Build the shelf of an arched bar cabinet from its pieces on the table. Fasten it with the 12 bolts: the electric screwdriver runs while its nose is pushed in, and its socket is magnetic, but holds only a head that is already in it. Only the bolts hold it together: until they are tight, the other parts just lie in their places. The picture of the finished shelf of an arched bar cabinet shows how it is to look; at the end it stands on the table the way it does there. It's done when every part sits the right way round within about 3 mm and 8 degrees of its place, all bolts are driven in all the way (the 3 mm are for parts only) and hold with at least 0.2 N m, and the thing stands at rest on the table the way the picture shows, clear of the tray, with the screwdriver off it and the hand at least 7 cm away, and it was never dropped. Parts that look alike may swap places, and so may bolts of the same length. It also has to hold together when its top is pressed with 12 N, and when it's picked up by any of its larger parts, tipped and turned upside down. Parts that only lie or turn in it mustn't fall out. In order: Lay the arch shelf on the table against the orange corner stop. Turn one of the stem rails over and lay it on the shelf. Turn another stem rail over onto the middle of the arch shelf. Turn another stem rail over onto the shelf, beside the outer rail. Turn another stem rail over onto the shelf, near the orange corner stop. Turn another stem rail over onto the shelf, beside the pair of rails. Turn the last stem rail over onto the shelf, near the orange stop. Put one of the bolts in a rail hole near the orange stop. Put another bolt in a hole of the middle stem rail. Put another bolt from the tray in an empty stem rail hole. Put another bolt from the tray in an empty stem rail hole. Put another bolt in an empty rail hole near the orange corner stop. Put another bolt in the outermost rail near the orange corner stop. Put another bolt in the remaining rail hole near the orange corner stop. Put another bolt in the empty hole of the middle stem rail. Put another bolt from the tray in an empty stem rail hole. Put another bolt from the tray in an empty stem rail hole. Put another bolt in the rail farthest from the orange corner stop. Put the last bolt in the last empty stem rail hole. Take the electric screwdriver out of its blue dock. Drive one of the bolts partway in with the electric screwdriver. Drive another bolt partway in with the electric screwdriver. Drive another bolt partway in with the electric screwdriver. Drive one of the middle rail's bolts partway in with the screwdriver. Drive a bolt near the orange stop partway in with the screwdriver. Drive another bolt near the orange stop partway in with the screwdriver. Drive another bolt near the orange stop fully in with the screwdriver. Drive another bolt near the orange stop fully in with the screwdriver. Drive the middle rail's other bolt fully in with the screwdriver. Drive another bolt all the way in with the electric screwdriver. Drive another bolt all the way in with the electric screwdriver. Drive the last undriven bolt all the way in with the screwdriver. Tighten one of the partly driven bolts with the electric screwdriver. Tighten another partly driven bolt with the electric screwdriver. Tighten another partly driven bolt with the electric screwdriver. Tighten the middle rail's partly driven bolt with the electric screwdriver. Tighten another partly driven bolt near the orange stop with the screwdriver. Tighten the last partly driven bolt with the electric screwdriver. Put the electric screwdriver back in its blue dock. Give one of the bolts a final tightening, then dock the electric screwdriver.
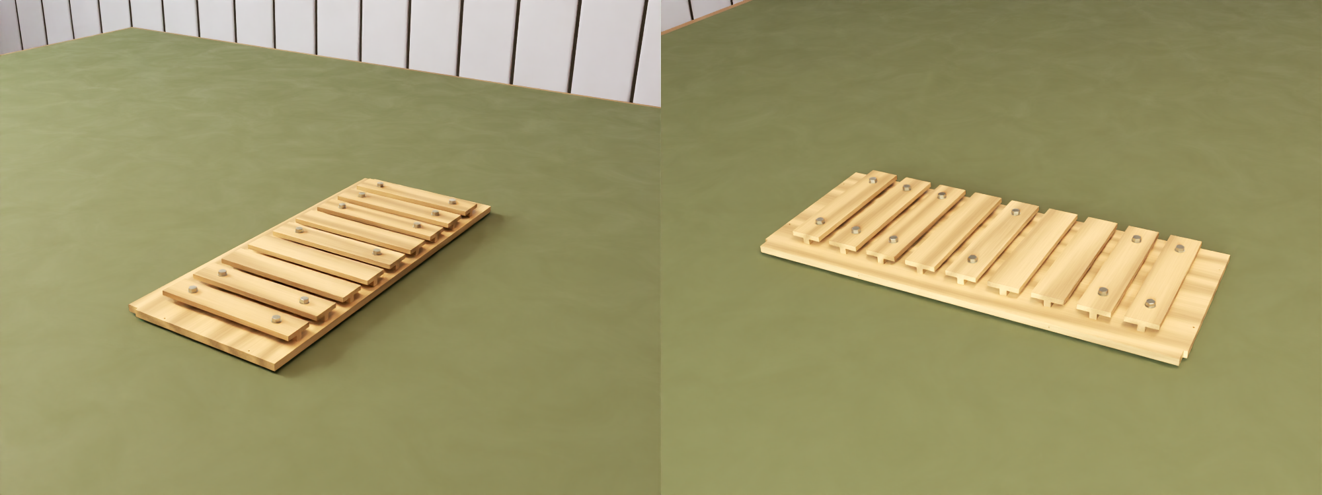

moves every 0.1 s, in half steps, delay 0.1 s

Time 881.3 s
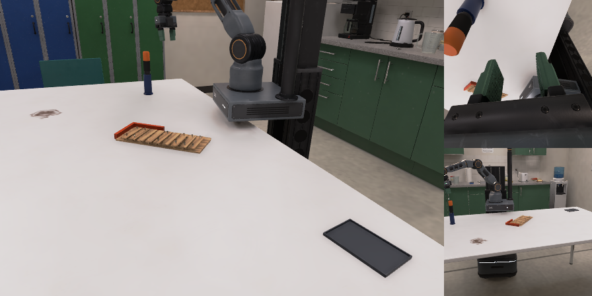C524 R426551686510599488577500564048e482487636

R514500517500504500500 B523502543
R514500519500506500500 B519501536
R515500521500506500500 B516501530
R515498523501504502500 B514501525
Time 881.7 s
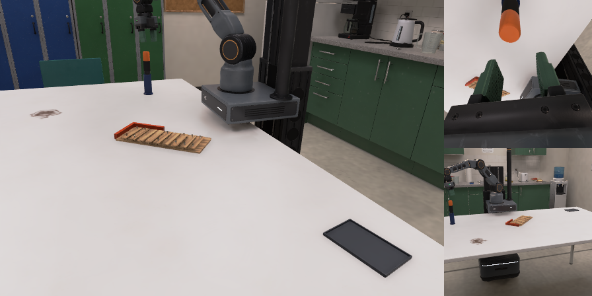C524 R410551671511599489570500571048e472487628

R512500519500504500500 B511501521
R512500519500506500500 B507501514
R513500523500506500500 B503501508
R513498523500506500500
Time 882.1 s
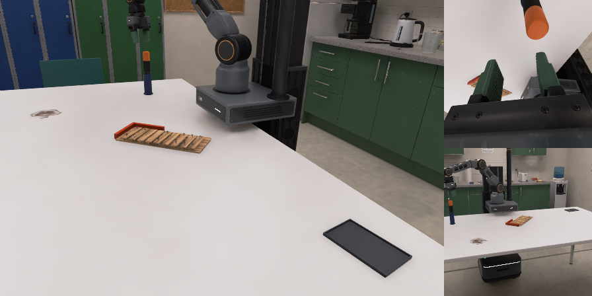C524 R405551667511599489569500572048e468488626

R510500518
R505500511500502500500
R504500505
hold
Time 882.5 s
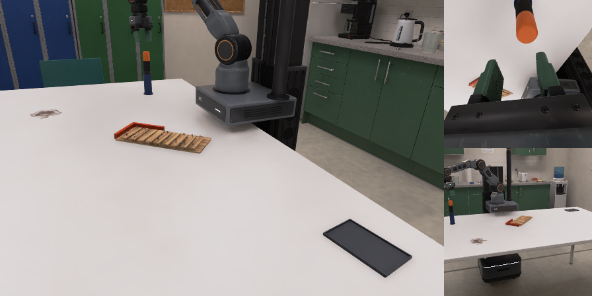C524 R407551670511599488571500571048e469488627

R501500502
R501500502
R501500502
R501500502500502500500
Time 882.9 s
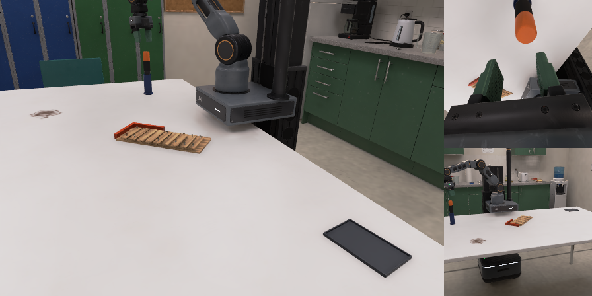C524 R407551670511599489570500571048e469488627

hold
R500500500500498500500 B500500500
R499500498500498500500
hold
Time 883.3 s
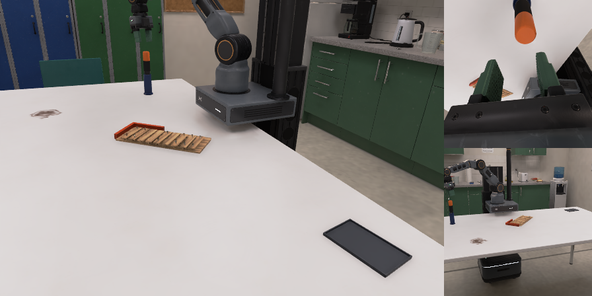C524 R407551670511599489570500571048e469488627

hold
hold
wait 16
R504508507500502500500
R507520517500504500500
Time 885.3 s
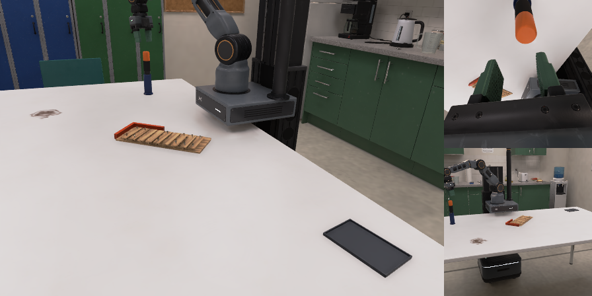C524 R407552671511599489571500571048e469488627

R507532517
R504536511
R502524506
hold
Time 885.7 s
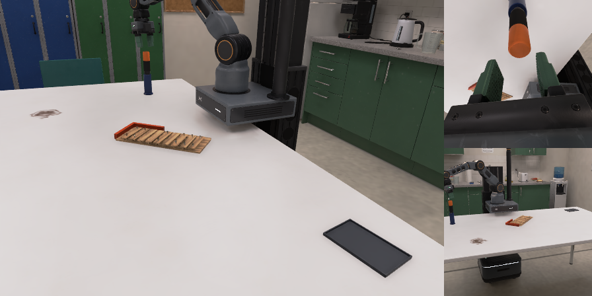C524 R408558673511599488572500570048e468490629

hold
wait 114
R500502500
R500504500
R500508500
